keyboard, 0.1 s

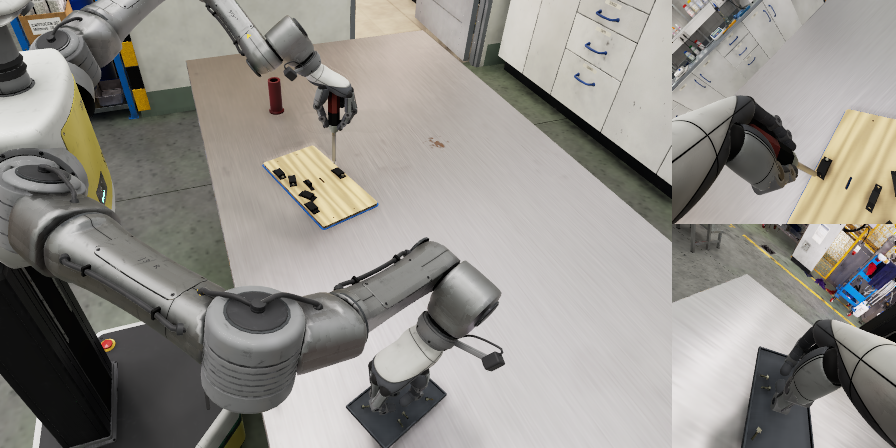R 100 766 400, 2 100 -3, -93 1 -37, 0, tips 18 39 122, 19 63 124, 7 47 80, -11 43 71. L -4 641 1078, -3 100 0, -100 -3 -5, 19, tips 15 -31 133, 27 -63 135, 8 -67 134, -11 -46 60. Base. Camera 794, 0 67 74, 100 0 0

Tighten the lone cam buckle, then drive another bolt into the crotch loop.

L> x15
